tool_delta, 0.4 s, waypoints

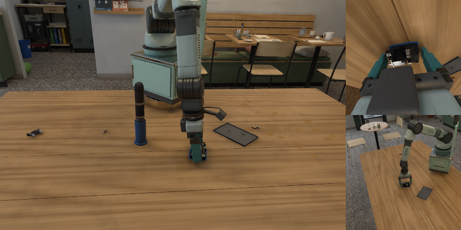R 99 487 709, 17 99 -2, 13 0 99, 94. Camera 508, 1 45 89, 100 -3 0

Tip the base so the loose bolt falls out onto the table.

R500500498500500500473
